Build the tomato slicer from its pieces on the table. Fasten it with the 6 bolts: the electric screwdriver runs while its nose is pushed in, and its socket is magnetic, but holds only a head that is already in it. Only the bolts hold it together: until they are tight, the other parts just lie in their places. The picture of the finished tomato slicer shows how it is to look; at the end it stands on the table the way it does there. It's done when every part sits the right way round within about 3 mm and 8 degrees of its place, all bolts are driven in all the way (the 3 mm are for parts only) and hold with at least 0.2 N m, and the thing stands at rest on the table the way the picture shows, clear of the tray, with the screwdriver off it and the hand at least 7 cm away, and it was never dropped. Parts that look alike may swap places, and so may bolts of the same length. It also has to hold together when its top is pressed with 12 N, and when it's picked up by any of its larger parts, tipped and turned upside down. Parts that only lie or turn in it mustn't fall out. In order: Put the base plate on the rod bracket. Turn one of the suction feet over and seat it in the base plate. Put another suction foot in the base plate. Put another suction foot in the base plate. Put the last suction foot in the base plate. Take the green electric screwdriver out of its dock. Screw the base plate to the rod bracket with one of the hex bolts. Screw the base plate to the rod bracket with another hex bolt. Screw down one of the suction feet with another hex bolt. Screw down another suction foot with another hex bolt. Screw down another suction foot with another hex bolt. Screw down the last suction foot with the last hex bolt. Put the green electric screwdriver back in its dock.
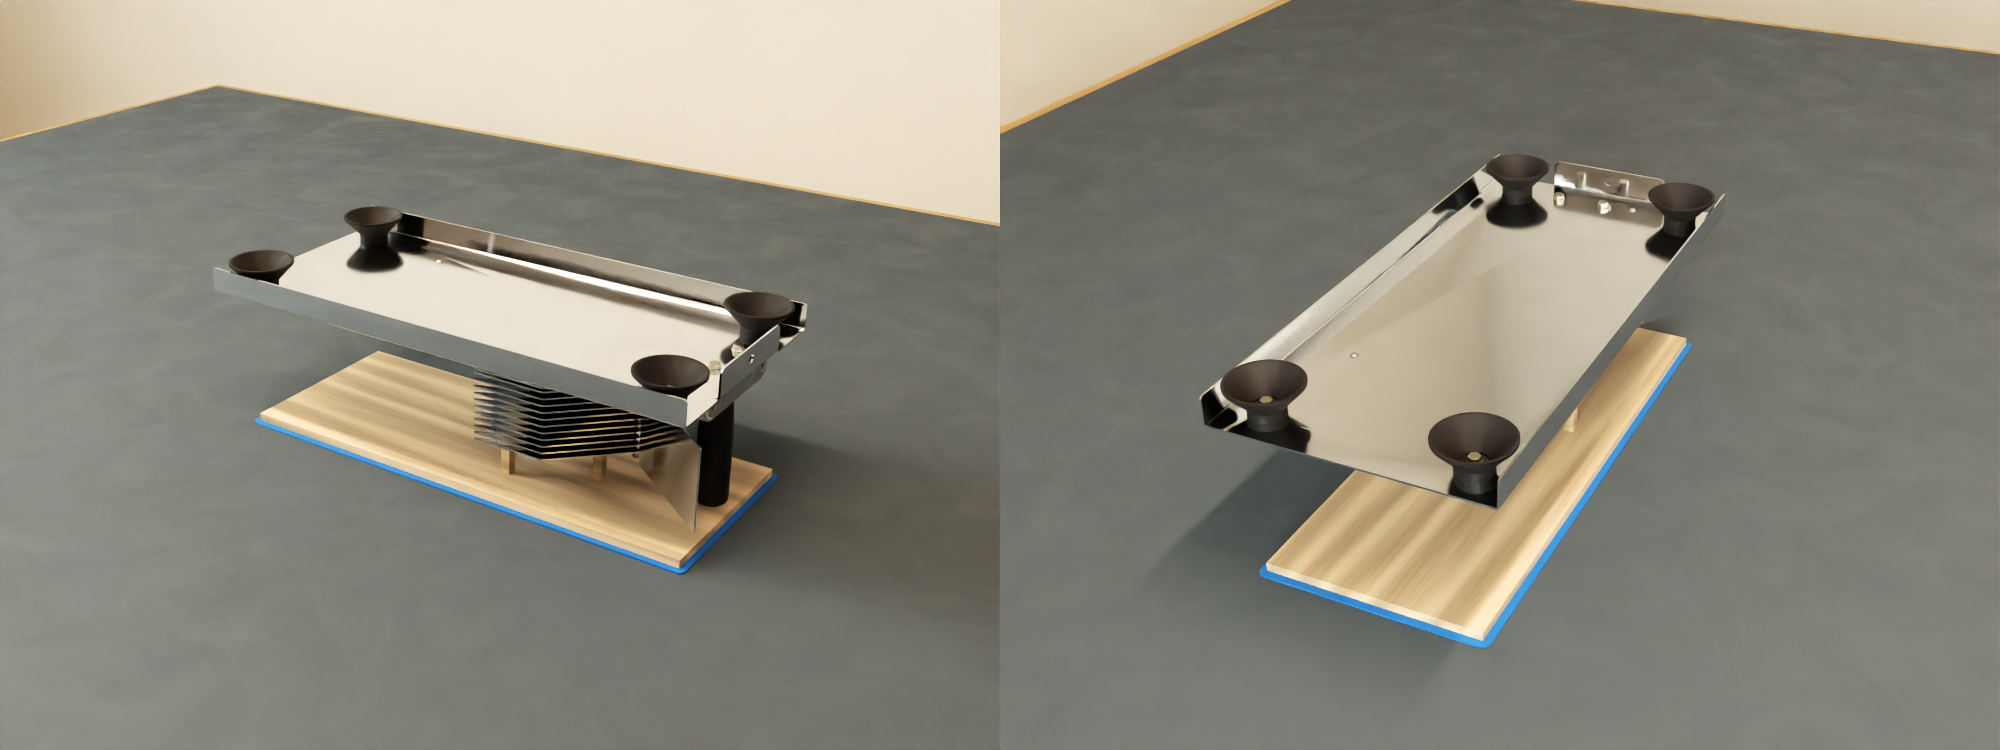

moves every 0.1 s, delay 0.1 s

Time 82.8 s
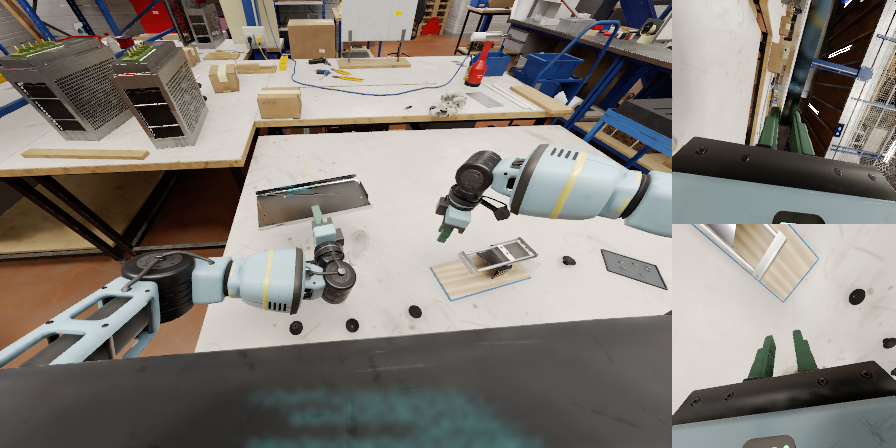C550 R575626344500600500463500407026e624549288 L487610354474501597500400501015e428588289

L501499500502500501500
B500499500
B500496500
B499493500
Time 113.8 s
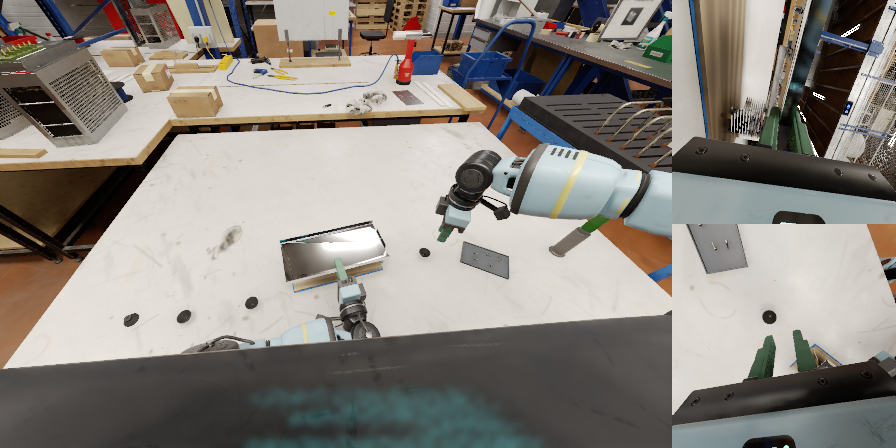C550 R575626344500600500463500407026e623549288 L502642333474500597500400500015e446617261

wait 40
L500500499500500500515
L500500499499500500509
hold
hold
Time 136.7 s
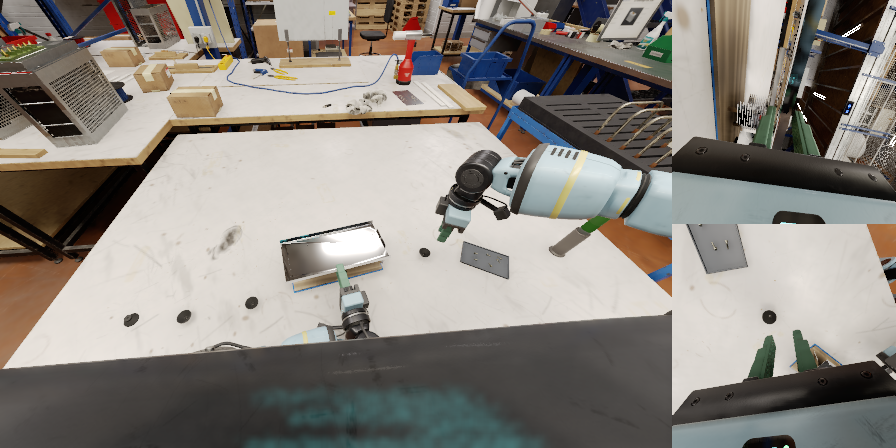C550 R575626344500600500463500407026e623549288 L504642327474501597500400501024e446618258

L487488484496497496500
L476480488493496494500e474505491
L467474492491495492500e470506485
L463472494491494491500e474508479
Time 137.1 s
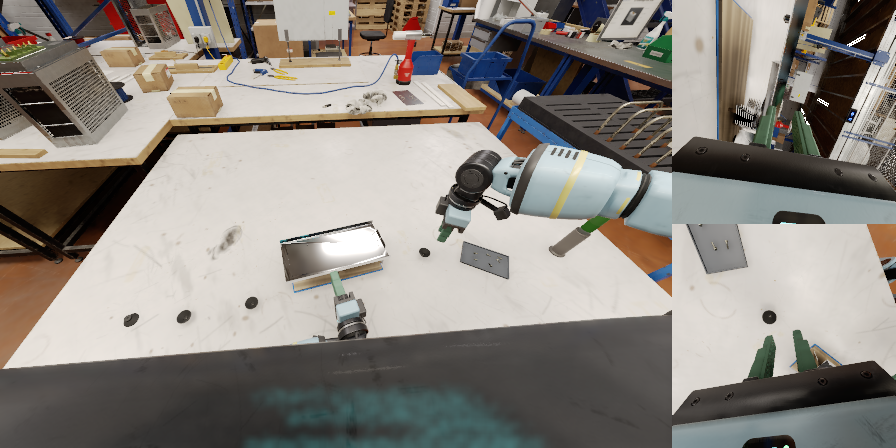C550 R575626344500600500463500407026e623549288 L498637320471509595494400508024e439621254

L461472495491493491500e479509474
L458478495491493491500e481507476
L457484496491493491500e482505475
L454491495490493492500e481503475
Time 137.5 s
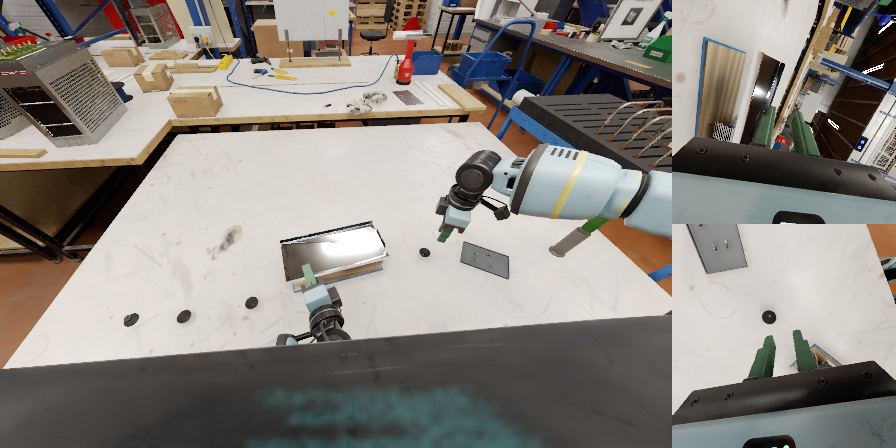C550 R575625344500600500463500407026e623549288 L478624317464530588477405523024e426624241

L451496494490493492500
L449501495491493491500
L448504495491493491505
L449504493490494491500
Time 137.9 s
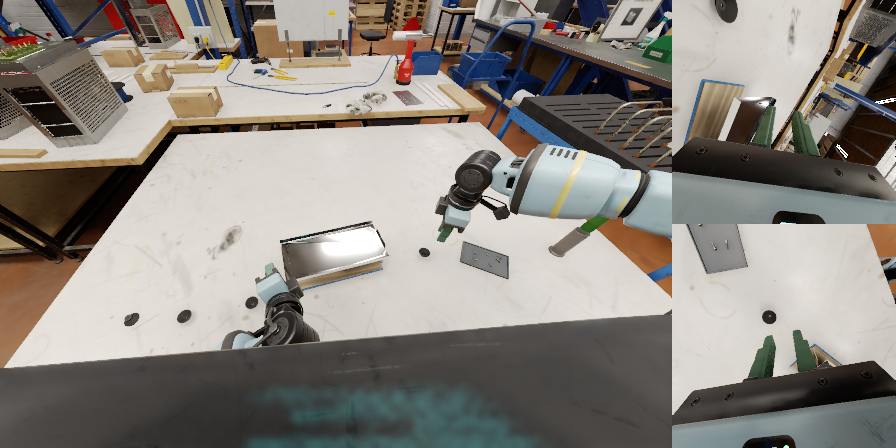C550 R575626345500600500463500407026e623549288 L460623315461546580463413532024e417624235

L450502492490494491506
L450501493490493491500e469489489
L449501494490493491503
L450503495490493491500
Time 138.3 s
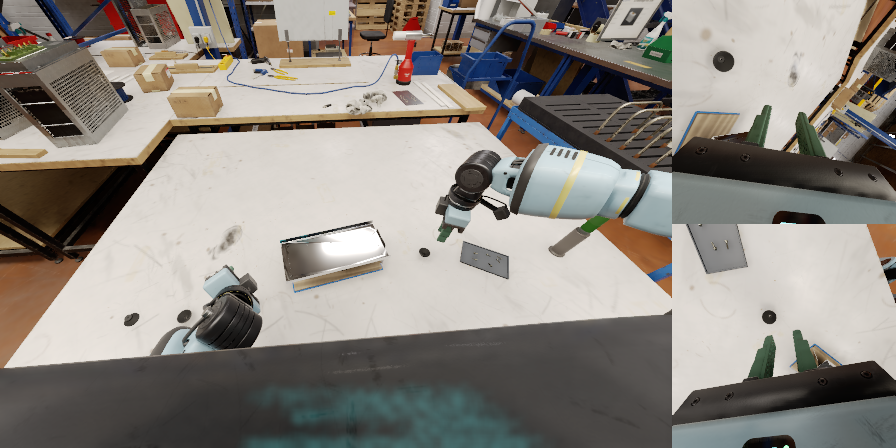C550 R575626345500600500463500407026e623549288 L437624312462563568448425540035e403620229

L452503495490494491500
L453503494489494491500
L452502493489493491500
L452502493490493491500
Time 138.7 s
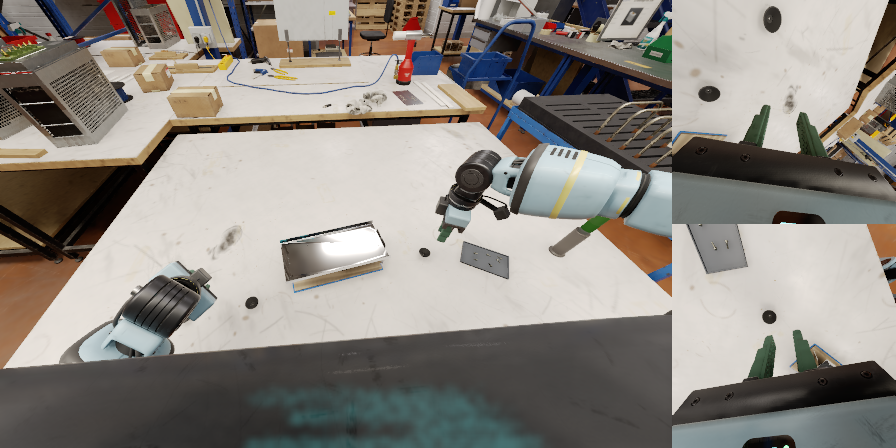C550 R575625345500600500463500407026e623549288 L416625309466577554435440546038e392614223

L452502494490494491500
L452502494490494491500
L453504493490494491500
L454509493490493491500
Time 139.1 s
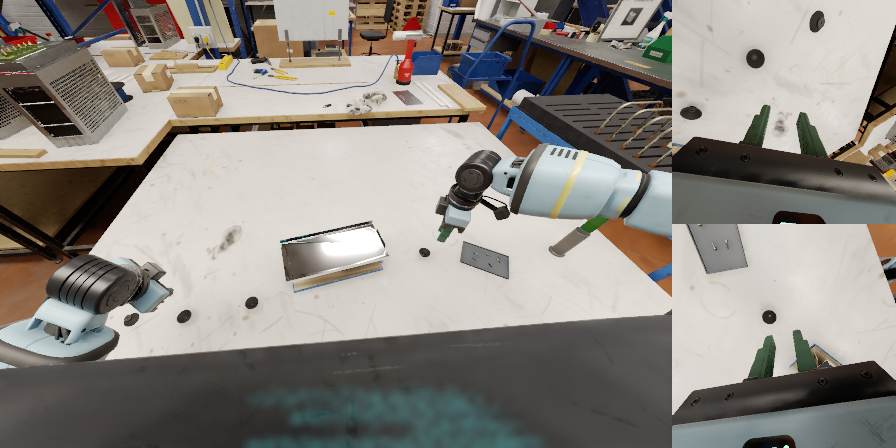C550 R575626344500600500463500407026e623549288 L394626306474589538423457547038e383607219

L457516493490493491500
L462525493490494492500
L465531493490494492500
L467533493489494491500e500500507
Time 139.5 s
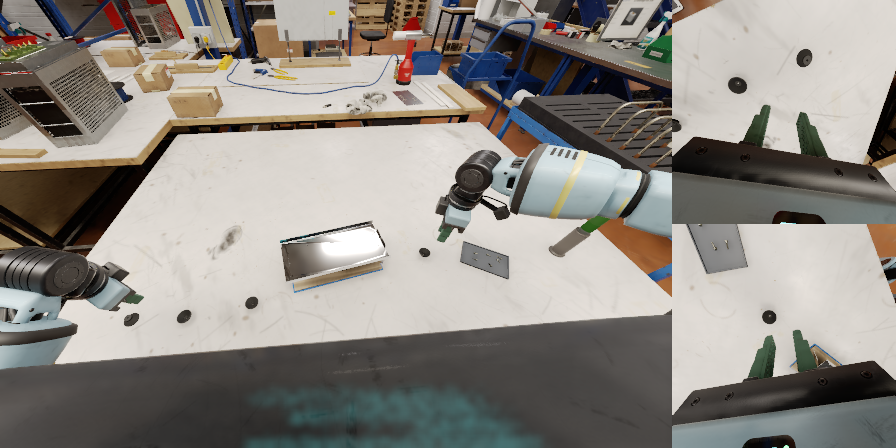C550 R575626344500600500463500407026e623549288 L373635303485597519413478544038e379603218

L468532493490494491500
L471530494491494492500
L475525496493495494500
L482517498495497496500
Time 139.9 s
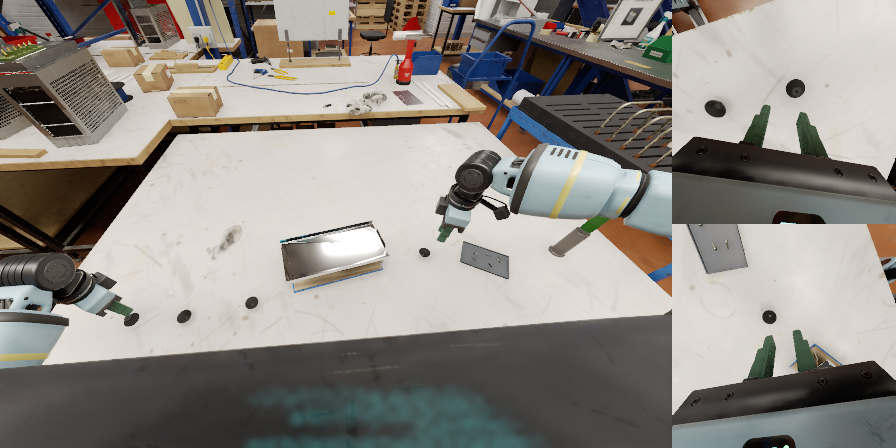C550 R575626345500600500463500407026e623549288 L361648300496600505408495538038e379602222

L489510499497498498500
hold
hold
hold
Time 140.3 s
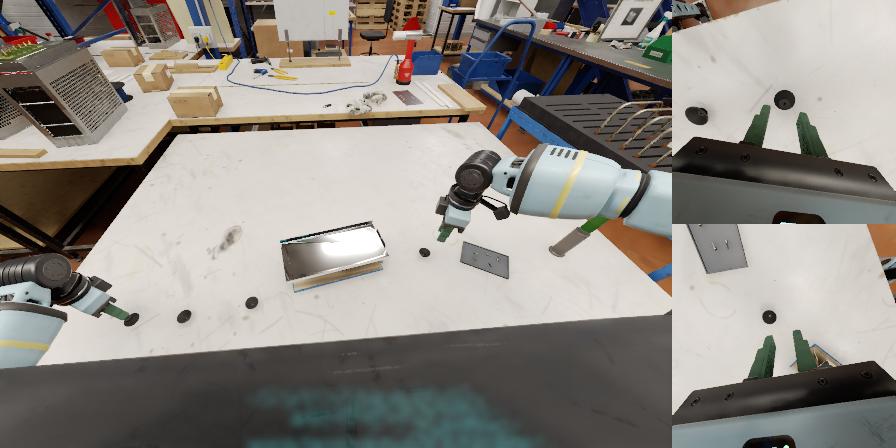C550 R575626344500600500463500407026e623549288 L356653300501600500406501535038e378602226

hold
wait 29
L500501500
L499503500
L499506501
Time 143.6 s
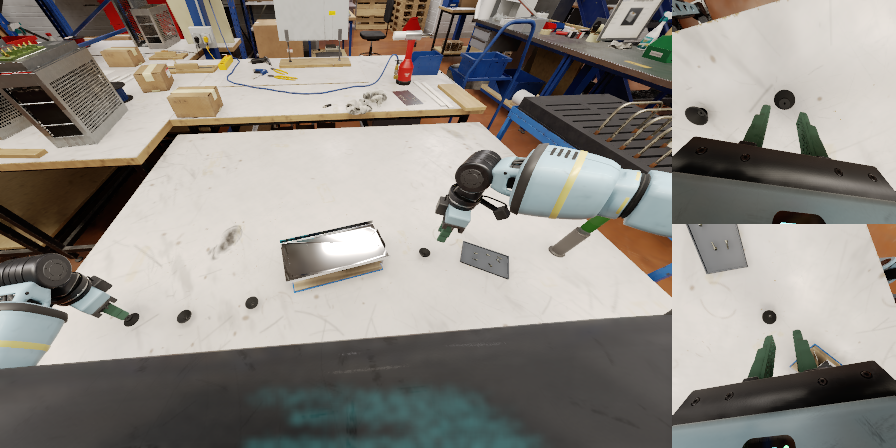C550 R575626345500600500463500407026e623549288 L356653300500600500406500535038e378602226

L500510501
L500514501
L500515500
L500514499
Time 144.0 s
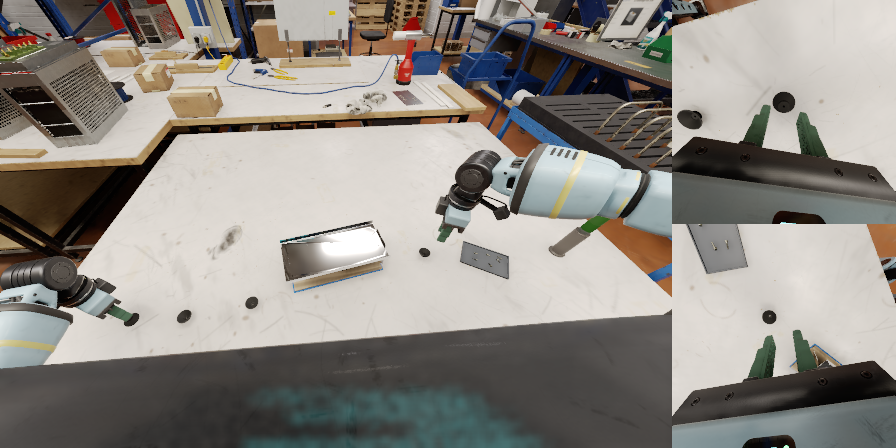C550 R575626345500600500463500407026e623549288 L356657300500600500406500535038e379603227

L499511499
L499507499
L500504500
L500503500
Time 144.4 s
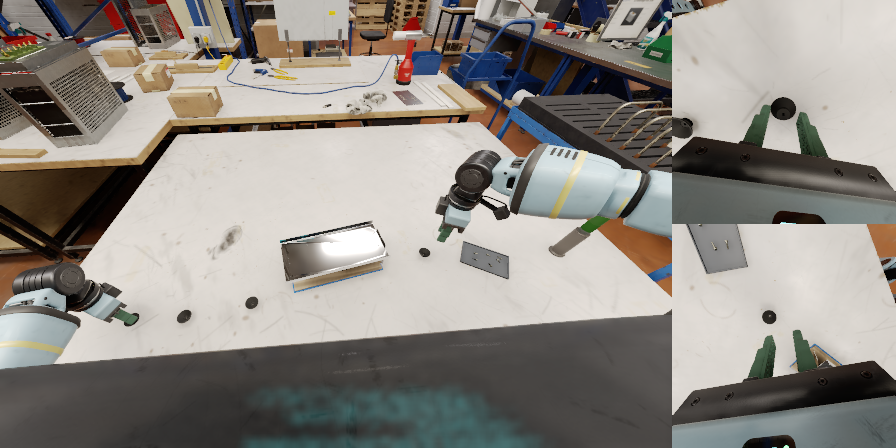C550 R575626345500600500463500407026e623549288 L355662300500600500406500535038e380604227

hold
hold
L500500500500500500462
hold
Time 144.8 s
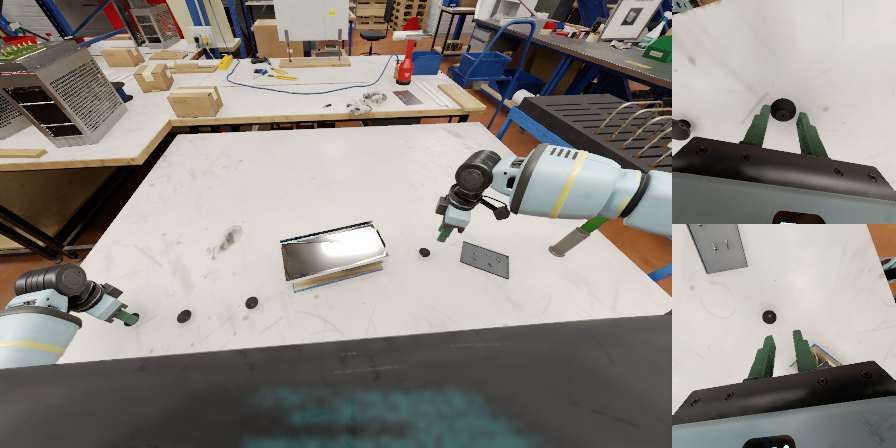C550 R575626345500600500463500407026e623549288 L355663300500600500406500535038e380604227

hold
hold
hold
hold
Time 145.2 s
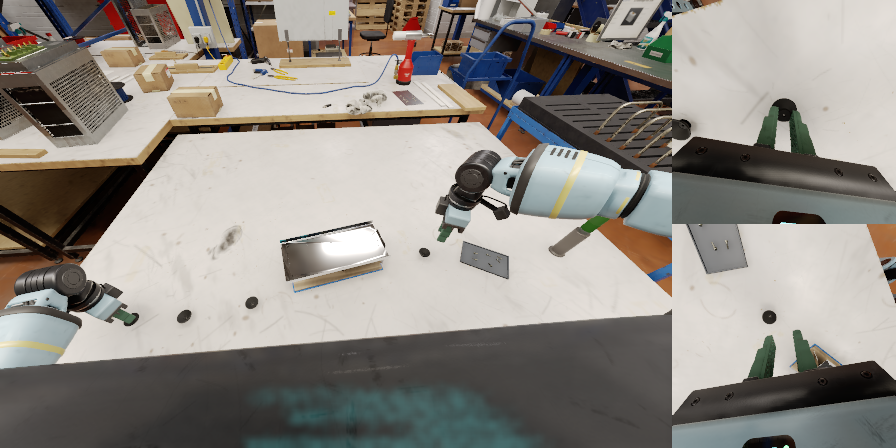C550 R575626345500600500463500407026e623549288 L355663300500600500406500535018e380604227

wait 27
R496499500501499502500 L500498500
R489498499502497504500 L500494501
R477497498505495508500 L503487502501502499500
R465496498508492512500 L508480504504504498500
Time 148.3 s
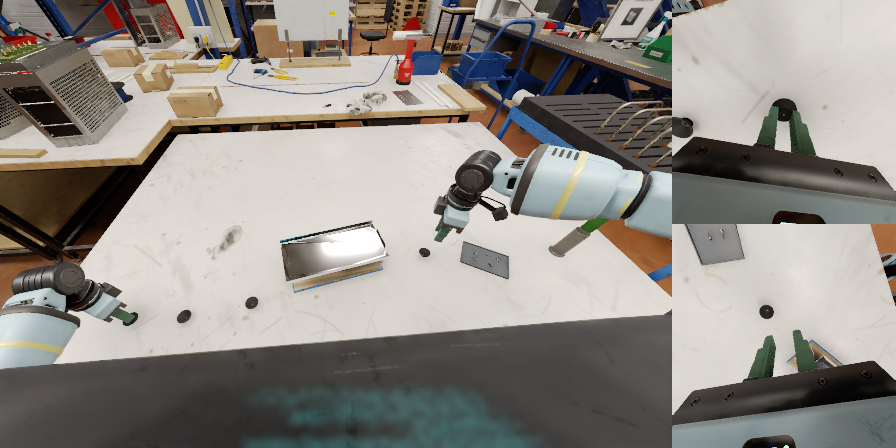C550 R571625344496600502466501406026e624550287 L356661300500600500406500535018e380604227

R455494498510489516500 L517477508508507495500
R448491498511487519503 L527476512512511492500
R445489499512486521500e500507499 L535478515515514491500
R442489500513485522512 L540480517517516490500
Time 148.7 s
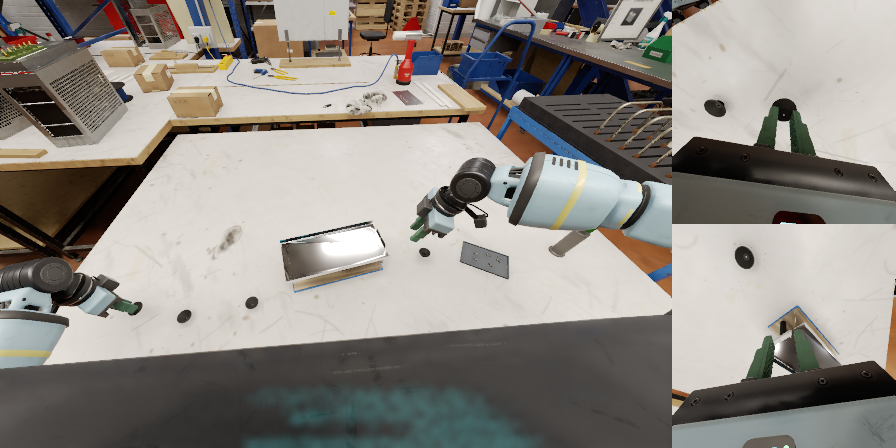C550 R551622343470594514481509402029e625552286 L365650304510599514412502548018e379603223

R443490499513486521500 L541481518518517489500e512512494
R443491498513486521512 L541481517518517489500
R442490496512486521500e489517507 L542481517518517489500
R441487495512486521500 L543480516518517489500
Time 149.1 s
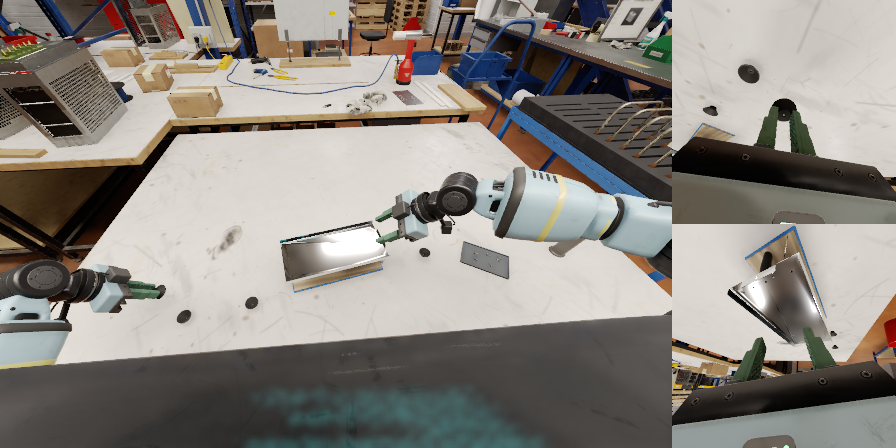C550 R526617342438576521498525403053e623558287 L383642312531589534427499569018e384608220

R442486495513486521500 L542479515518517489500
R444487494513486521500 L541480514518517489500
R444487493513486522500 L541479514518517489500
R444487492513486522504 L541478515518517489500e517511514
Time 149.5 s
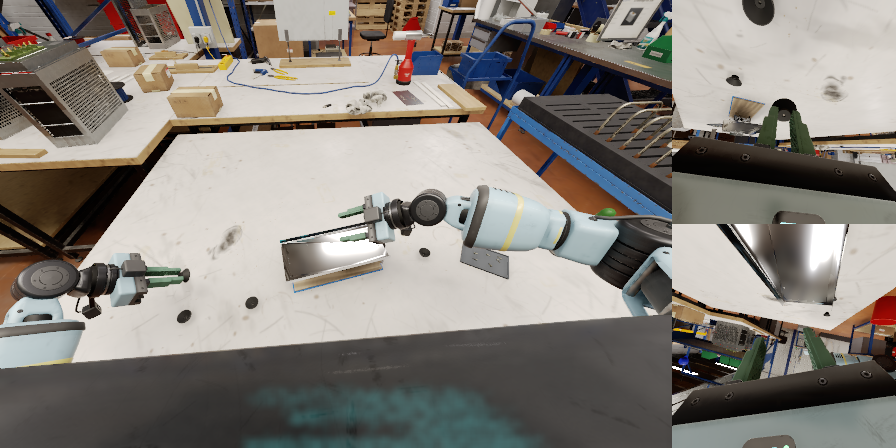C550 R501611340414549516508543410053e615569291 L402633318555570545447488584018e389612221

R447488492512486521500 L541478515518517489500
R449487492512486521497e453553493 L543478514518518489500
R453488494512488520500 L542477513518518489500
R459490496511490517500 L540477512518517489500
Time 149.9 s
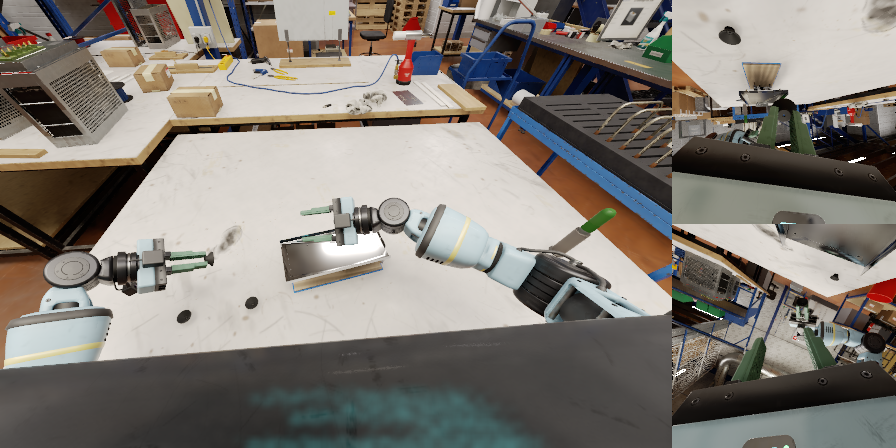C550 R478605336402517502509561421054e597592290 L420623324577547544467470590018e397616227

R469493497508492513500 L540477511518517489500
R481497499505495508500 L539478511517516489500
R491499499503497504500 L540477511518517489500
R497500499 L540479510518517490500
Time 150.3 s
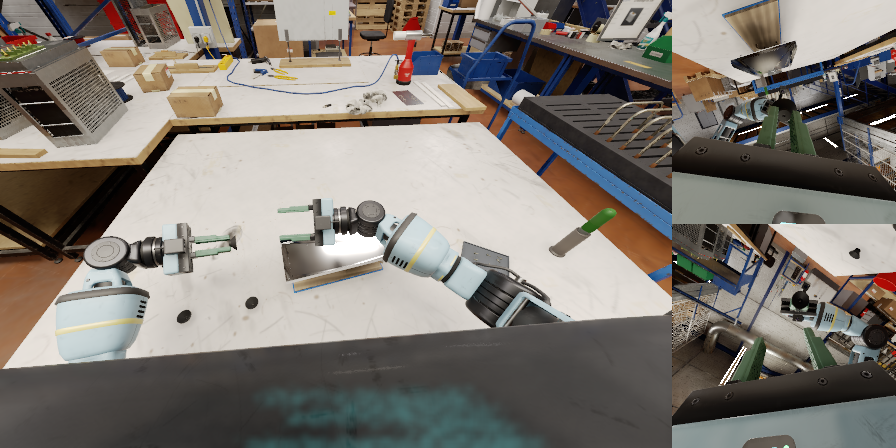C550 R466603335400501493506571429054e579602287 L438612330593522531483450585018e405618238

L536481508516515491500
L531483507514514491500
L523487506511510493500
L516492505507506496500
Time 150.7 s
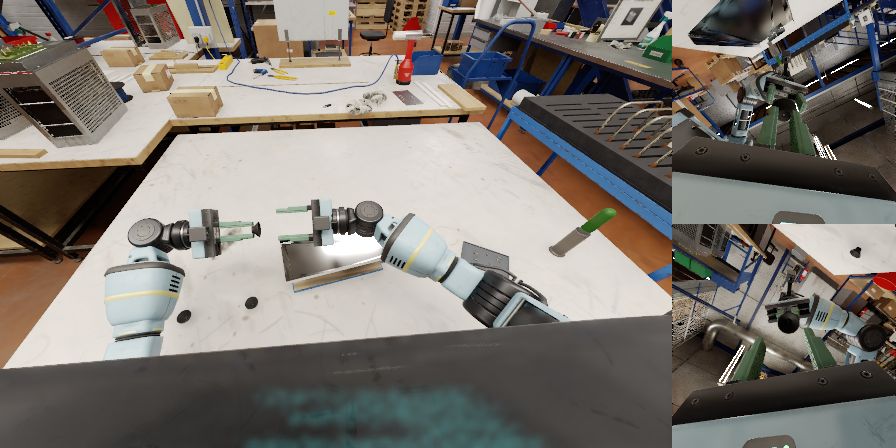C550 R466603335400500492506571430054e577603287 L453604333599503512493432573018e413617251

L508496503503503498500
L503499501
hold
L500500500
hold
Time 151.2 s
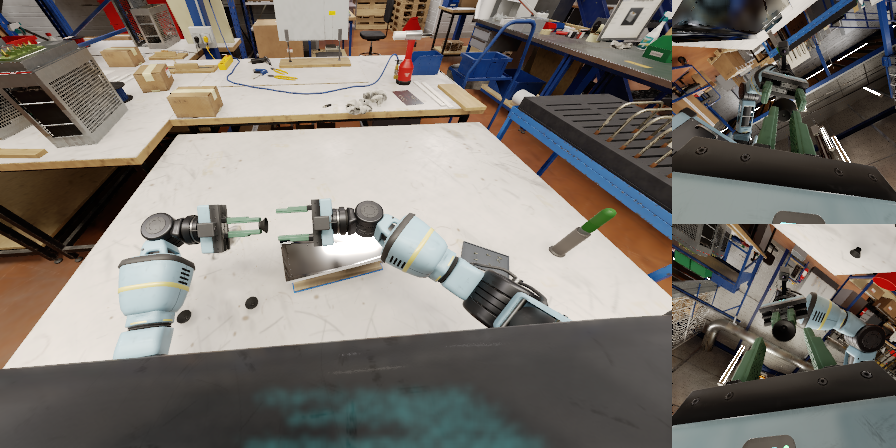C550 R466603335400500492506571430054e577603287 L456603334600500508494430571018e416616255

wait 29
R498500500
R496500499
R493500499
R489500499e494498503
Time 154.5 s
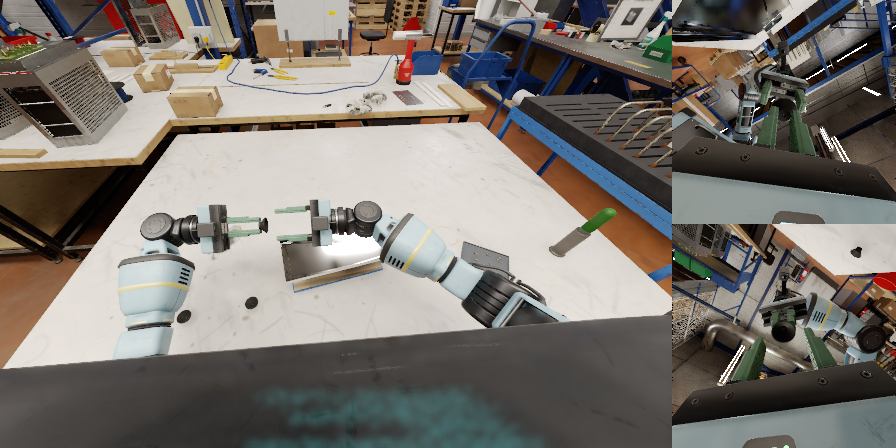C550 R465603335400500492506571430054e577603288 L456603334600500508494430571018e416616255

R488500499
R488500499
R490500499
R493499499
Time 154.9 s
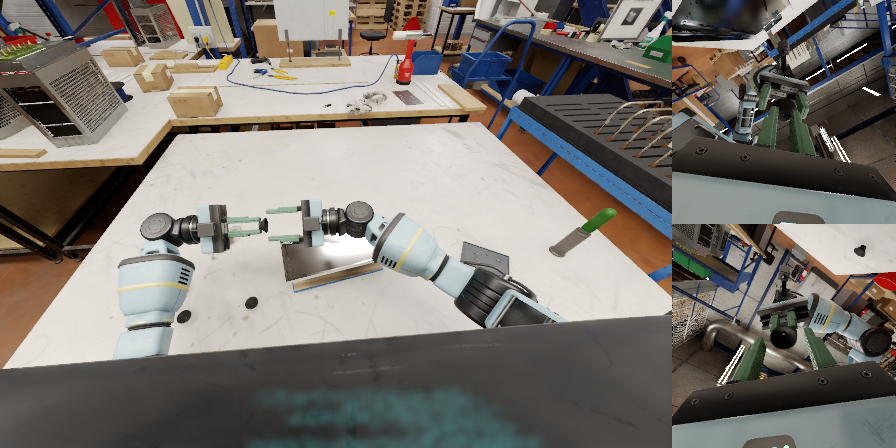C550 R460603334400500492506571430054e573602289 L456603334600500508494430571018e416616255

R495500499
hold
R498500500
R499500500500500500460
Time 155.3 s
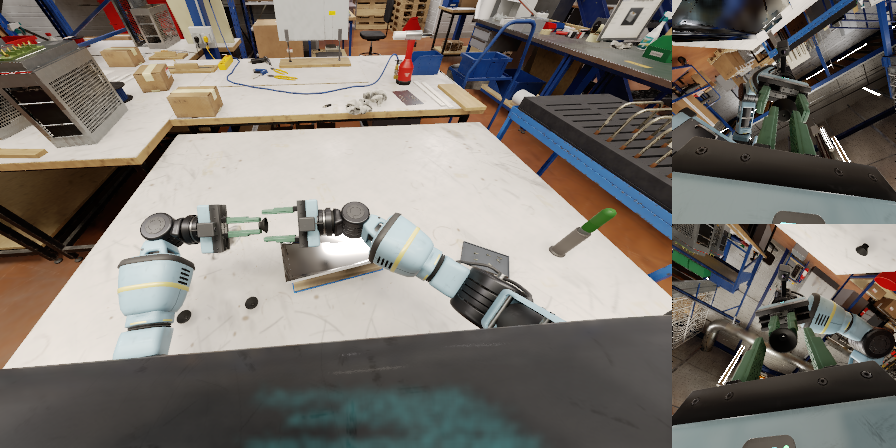C550 R458603334400500492506571430054e571602289 L456603334600500508494430571018e416616255

R500500500500500500460
R500501500500500500460
R500501500500500500490
R500501500500500500490
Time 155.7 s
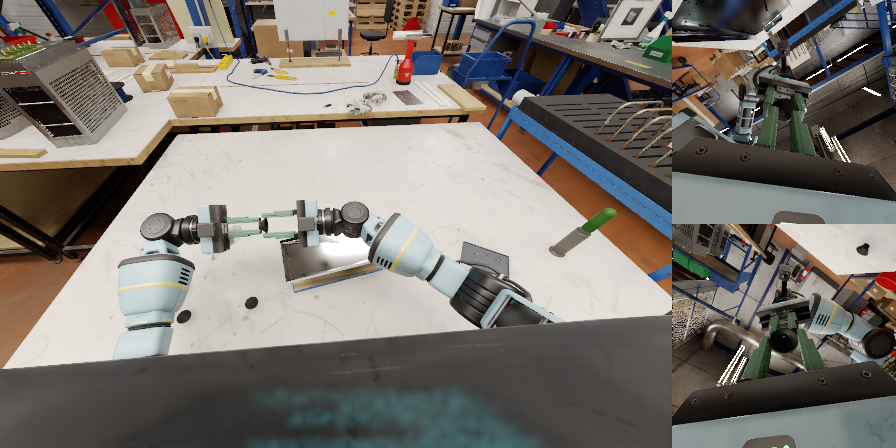C550 R458602334400500492505571430037e571602289 L456603334600500508494430571018e416616255

R500500500500500500490
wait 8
L500500500500500500514
hold
hold
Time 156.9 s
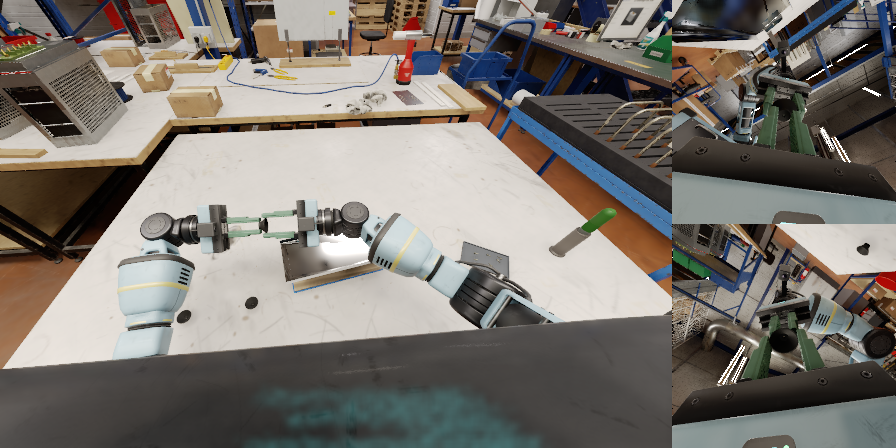C550 R458602334400500492505571430037e571602289 L456603334600500508494430571024e416616255

hold
hold
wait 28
R502500500 L498500500
R505501500 L495500500
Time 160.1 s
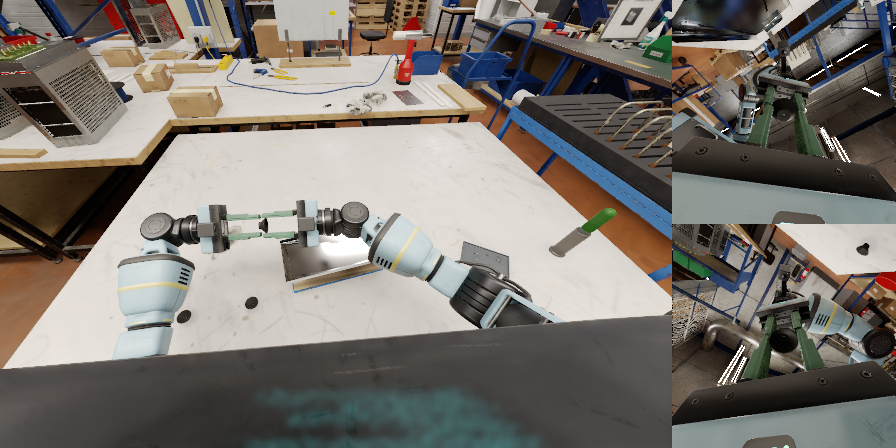C550 R458602334400500492505571430037e571602289 L456603334600500508494430571032e416616255

R511503501502499497500 L490502499500500501500
R518505504504496493500 L484506497498500504500
R525508508507493489500e518479514 L478512493496500509500
R530513511510491485500 L474520489493499515500
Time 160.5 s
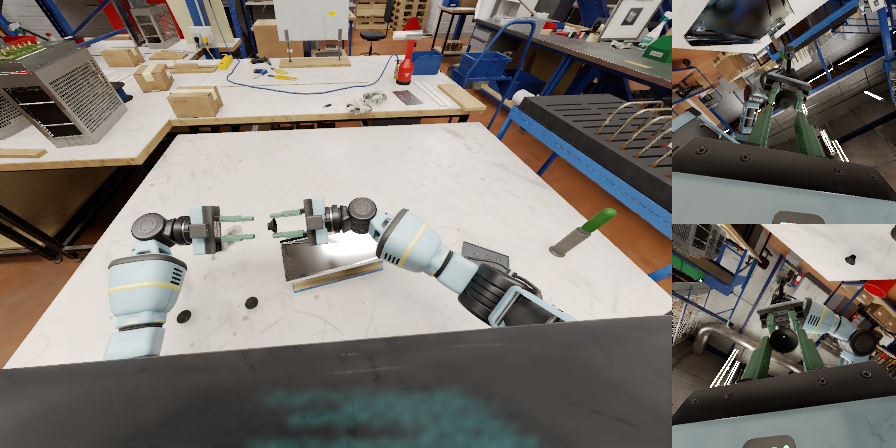C550 R464604335401507489513573433037e575601290 L450605333600505508497431572032e413616255

R534516514512490481500 L473525486491498519500
R534517513513488479500 L473529485490498522500
R534515513513488479500 L472530484489498524507
R534515515513488478500e505468517 L470531482489496525500
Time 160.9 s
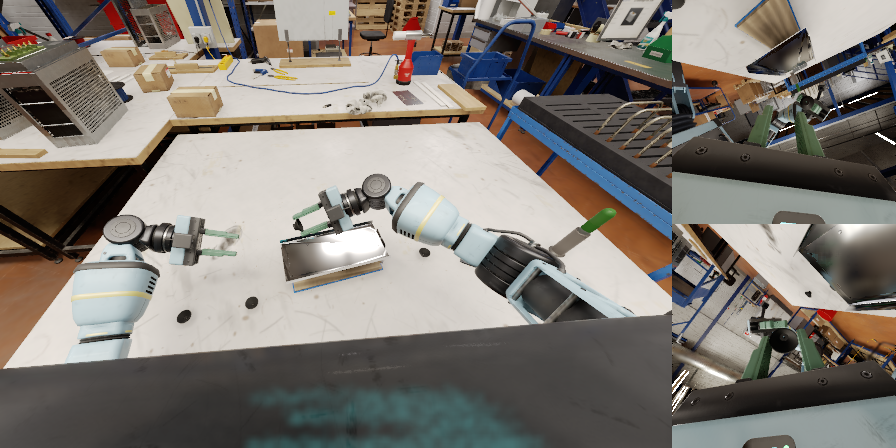C550 R479611341410538477544576452037e581589298 L438616327593535508515444581032e402613249

R534516516513488478500 L469531481490495524518
R536515516514488479500 L468530482490495524500e481493483
R536514516514489479500 L468528482490494525505
R536515517513489478500 L468527481491493525500
